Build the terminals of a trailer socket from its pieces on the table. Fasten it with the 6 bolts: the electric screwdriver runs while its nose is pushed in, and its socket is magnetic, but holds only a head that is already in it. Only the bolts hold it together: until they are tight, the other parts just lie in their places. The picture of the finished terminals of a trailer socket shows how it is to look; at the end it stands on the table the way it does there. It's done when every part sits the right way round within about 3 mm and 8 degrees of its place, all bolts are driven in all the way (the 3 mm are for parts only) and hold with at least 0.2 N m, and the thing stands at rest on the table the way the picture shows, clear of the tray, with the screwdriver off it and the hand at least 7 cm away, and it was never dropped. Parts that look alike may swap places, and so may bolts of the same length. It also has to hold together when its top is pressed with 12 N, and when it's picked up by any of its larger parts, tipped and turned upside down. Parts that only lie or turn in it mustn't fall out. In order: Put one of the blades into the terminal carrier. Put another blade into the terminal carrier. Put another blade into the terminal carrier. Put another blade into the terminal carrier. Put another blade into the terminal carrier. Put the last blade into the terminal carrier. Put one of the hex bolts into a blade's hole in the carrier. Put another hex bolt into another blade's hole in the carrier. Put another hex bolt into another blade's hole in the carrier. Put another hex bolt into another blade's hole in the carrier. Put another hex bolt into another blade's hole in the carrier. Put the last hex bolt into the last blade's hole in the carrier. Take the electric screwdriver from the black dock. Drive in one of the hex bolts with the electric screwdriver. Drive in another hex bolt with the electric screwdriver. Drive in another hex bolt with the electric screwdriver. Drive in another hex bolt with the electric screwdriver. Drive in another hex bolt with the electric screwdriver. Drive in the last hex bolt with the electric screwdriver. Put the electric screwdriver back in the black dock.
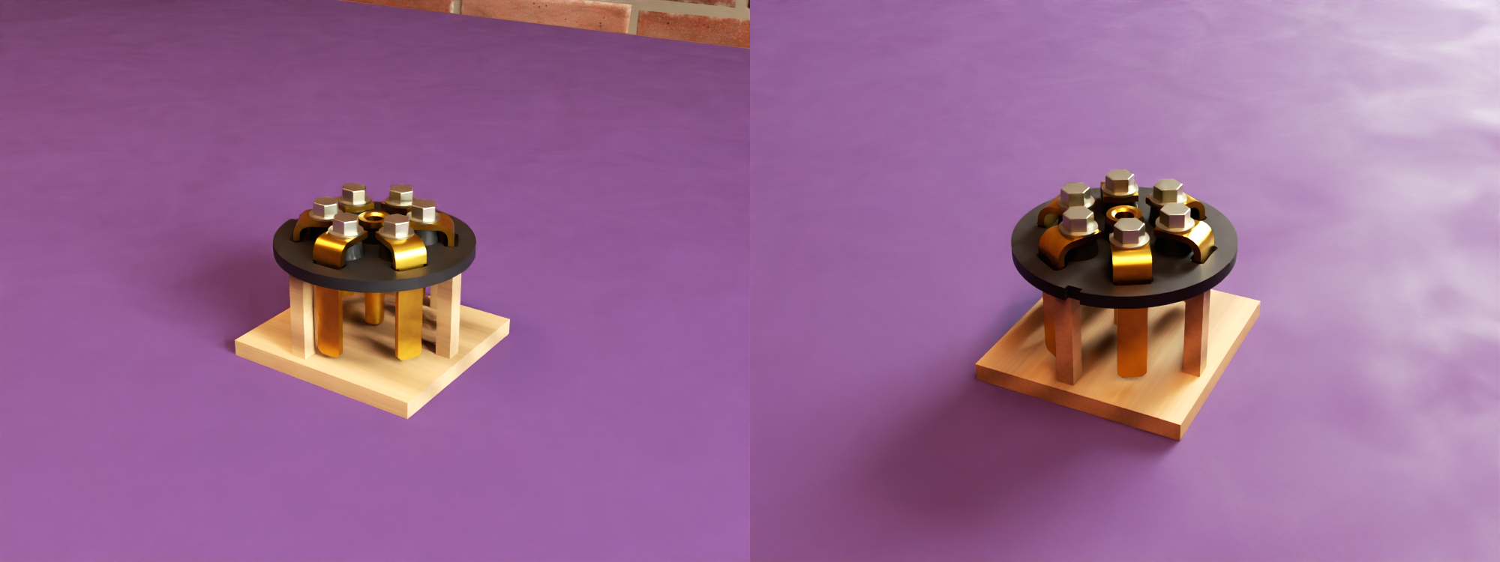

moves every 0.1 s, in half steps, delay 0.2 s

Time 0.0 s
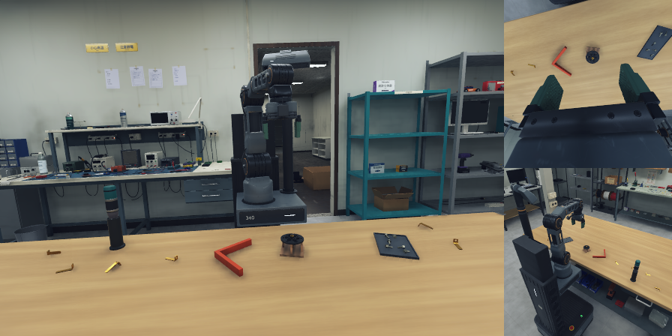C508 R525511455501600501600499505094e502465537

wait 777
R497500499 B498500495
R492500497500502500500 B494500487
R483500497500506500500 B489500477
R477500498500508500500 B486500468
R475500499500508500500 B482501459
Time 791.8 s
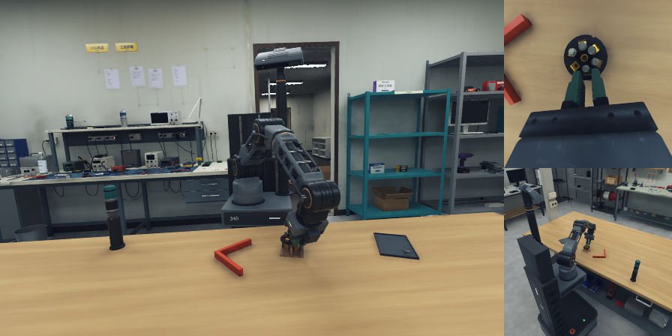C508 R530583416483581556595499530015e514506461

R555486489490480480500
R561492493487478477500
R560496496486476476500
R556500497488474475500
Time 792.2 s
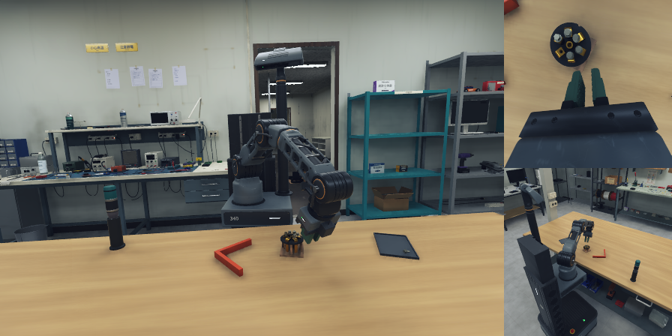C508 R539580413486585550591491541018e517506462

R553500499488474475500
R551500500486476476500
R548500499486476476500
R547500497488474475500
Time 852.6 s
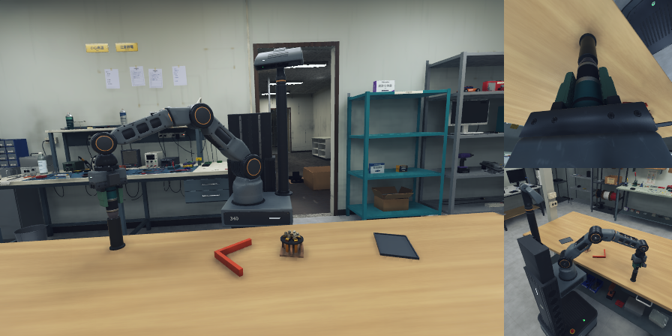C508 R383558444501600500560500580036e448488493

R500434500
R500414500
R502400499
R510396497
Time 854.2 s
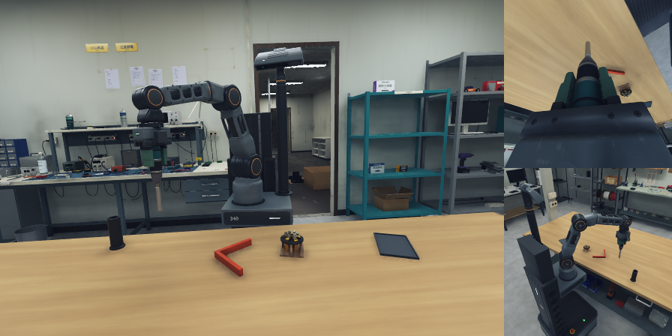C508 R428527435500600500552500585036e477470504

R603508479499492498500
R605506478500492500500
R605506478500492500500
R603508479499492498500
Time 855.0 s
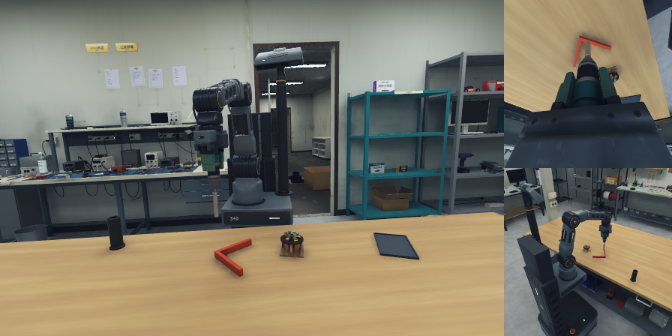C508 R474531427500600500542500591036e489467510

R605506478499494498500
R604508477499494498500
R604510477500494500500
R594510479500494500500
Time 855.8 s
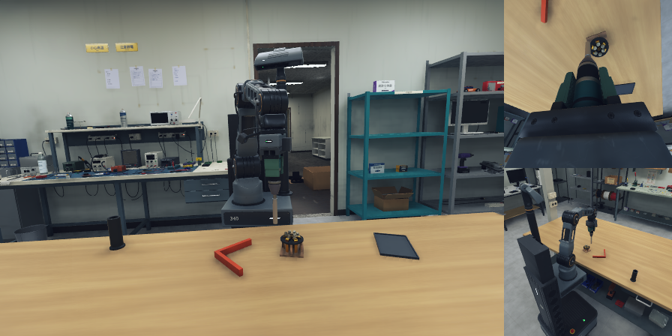C508 R517536420500600501533499594036e498470501

R508522498
R502514499
R499508498
R500502500
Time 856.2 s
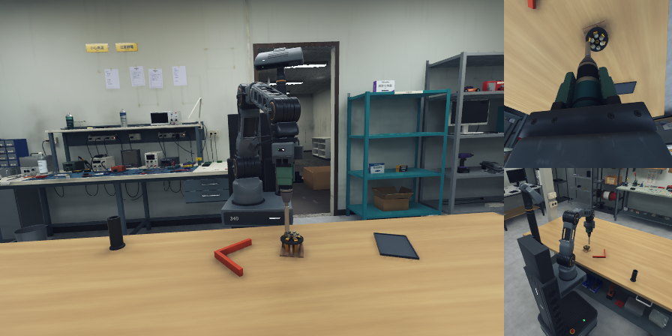C508 R523542419501600501532499595036e501471498

hold
hold
hold
hold
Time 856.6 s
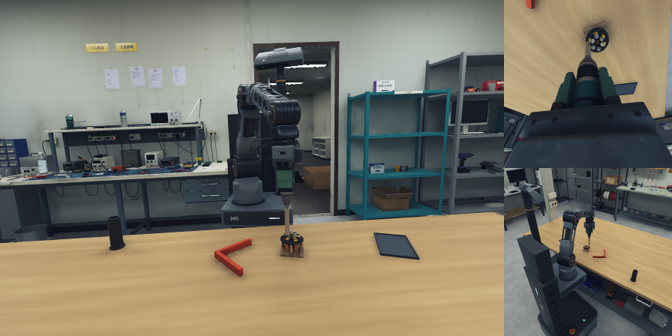C508 R523543418501600500532499595036e501471497

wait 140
R499498503498500501500
R500498509496500500500
R502496517493500499500
R501494521491500500500
R503496525488500499500
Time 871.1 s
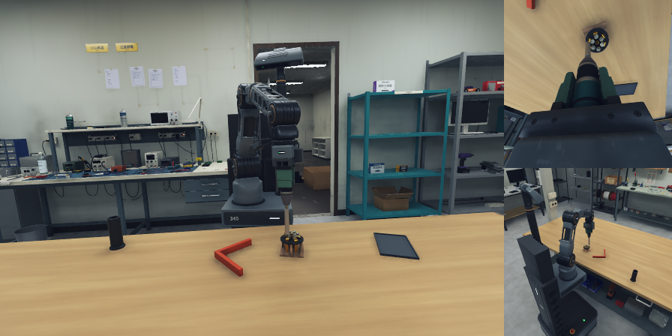C508 R523543420501600498532501595036e500470499

R502498528487500500500
R501498526487500500500
R501500521491498500500
R502504513495500498500
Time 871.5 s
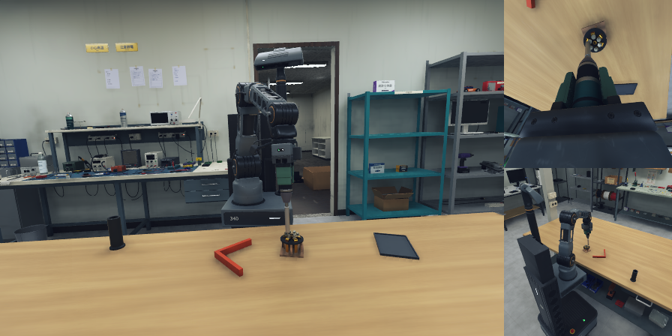C508 R523543425501599489532510594036e499468507

R501506506497500499500
R498504501
R500502500
R500502500
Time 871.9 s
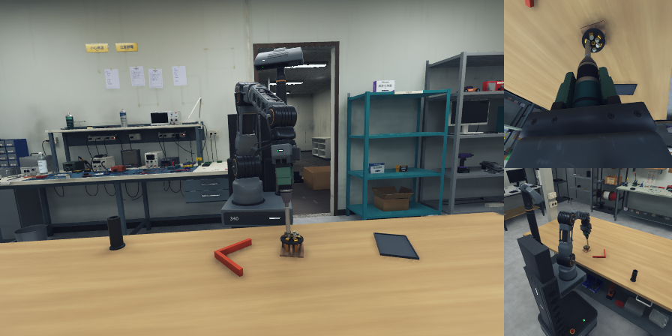C508 R524544427502599485532513594036e498467511

hold
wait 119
R498498501
R498498501499500498500
hold
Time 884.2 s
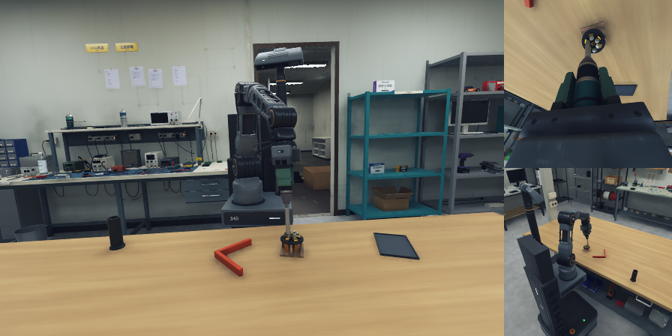C508 R524545427502599485532513594036e498467511

hold
hold
hold
hold
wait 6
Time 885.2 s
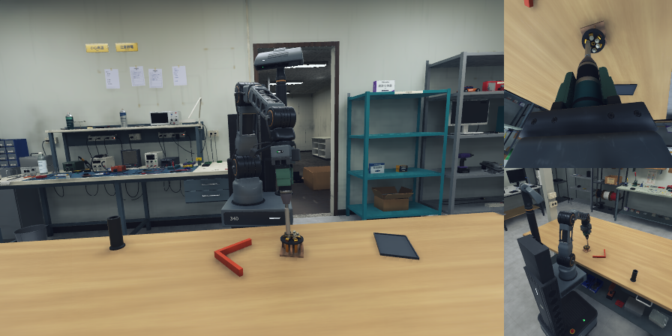C508 R524545427502599485532513594036e498467511

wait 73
R500500500
hold
R500500500
R500500500
R500502500
hold
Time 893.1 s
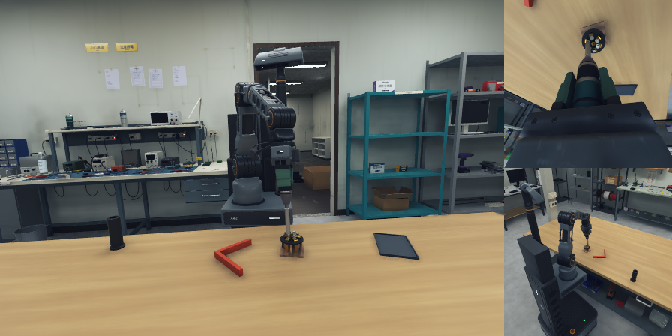C508 R524545427503599485532513594036e498467511

R500502500
hold
R499504498
R499506498
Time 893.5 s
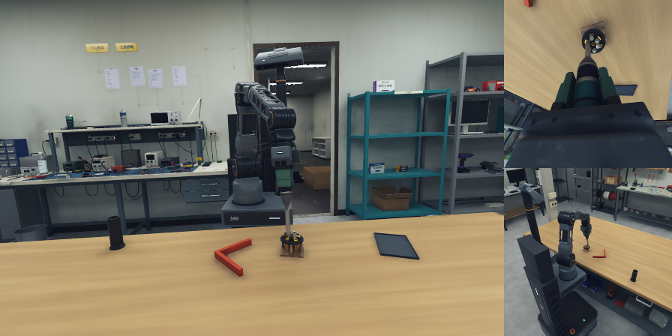C508 R524546427502599485532514594036e498467511

R499506498
R499506498
R499508498
hold
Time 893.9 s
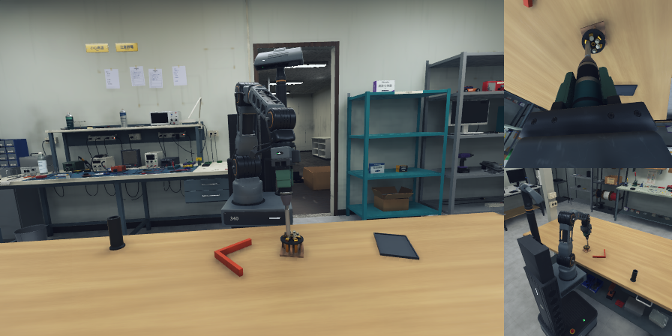C508 R524546427503599485532513594036e498467510

hold
hold
hold
hold
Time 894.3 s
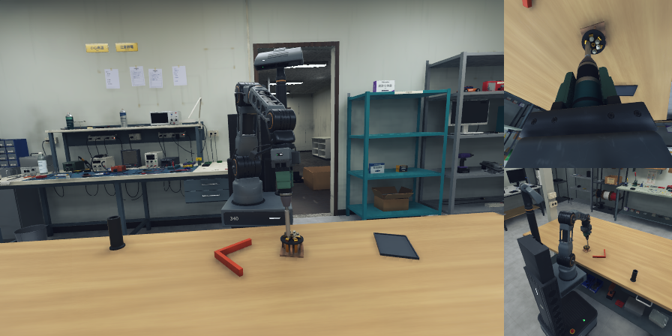C508 R523547427503599485532513594036e498467510

R500500500
R500498500
hold
hold
hold
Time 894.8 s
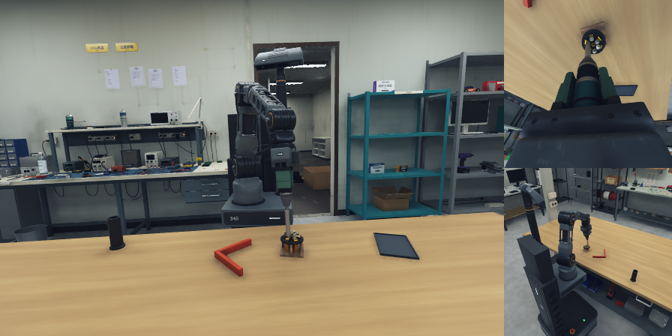C508 R523547427503599485532513594036e498467510

hold
hold
hold
hold
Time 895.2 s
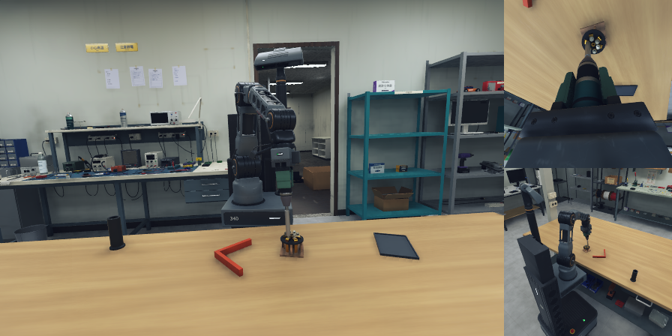C508 R523547427503599485532513594036e498467510

hold
hold
hold
hold
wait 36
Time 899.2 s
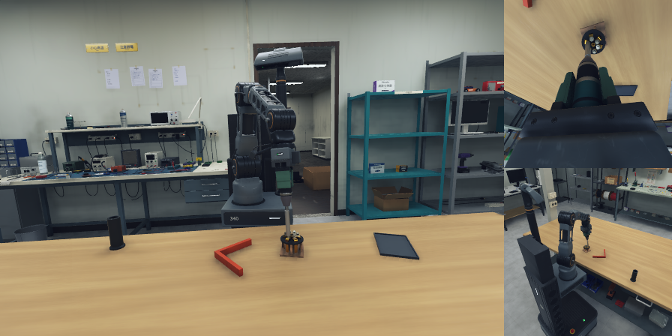C508 R523547427503599485532513594036e498467510

hold
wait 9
R500498496503500501500
R501498488507500501500
R500498482512500501500
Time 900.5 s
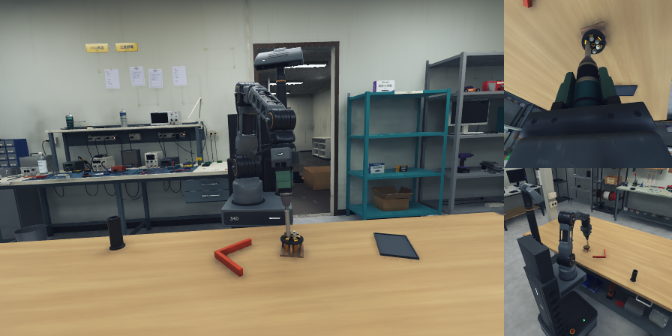C508 R523547427503599485532513594036e498467510

R499500480513500500500
R499500480513500500500
R498502483512500501500
R498506487509500500500
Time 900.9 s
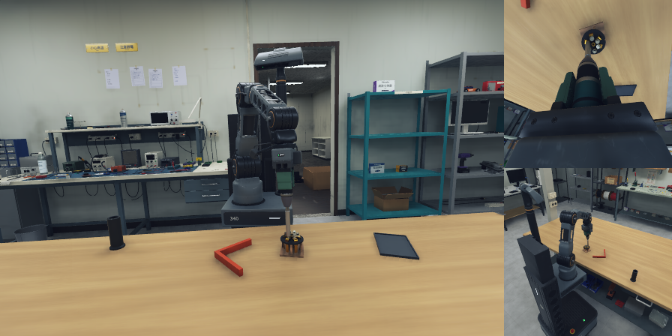C508 R524546424502600494532506595036e499468504

R499510494
R499514498
R500518500
R500520500
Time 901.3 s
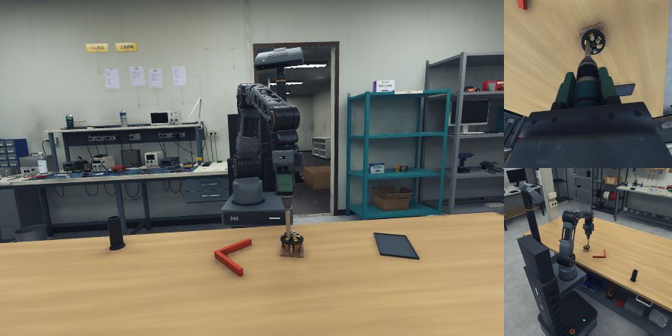C508 R524547421502600501532499595036e500470499

R500522500
R500526500
R500530500
R500532500
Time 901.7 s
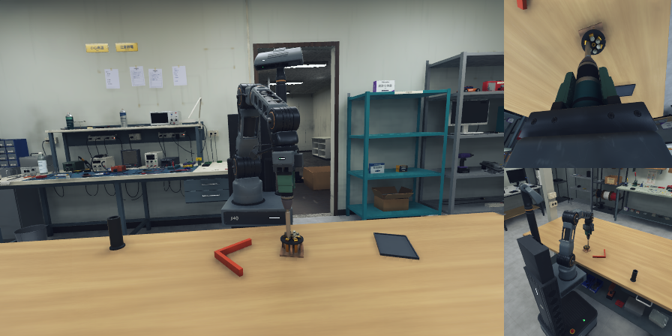C508 R524547421502600500532499595036e501470498

R500534500
R500536500
hold
R500538500
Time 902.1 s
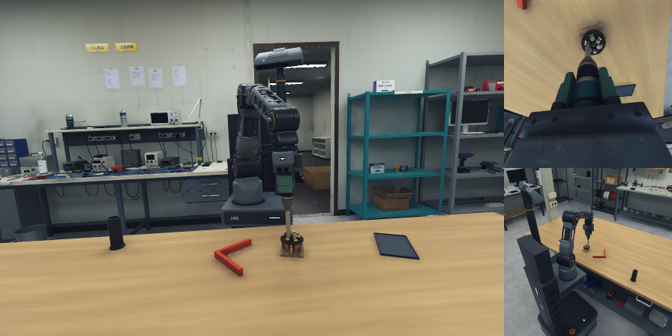C508 R524548421502600500532499595036e501470498

R499538498
R499540498
hold
R500540500
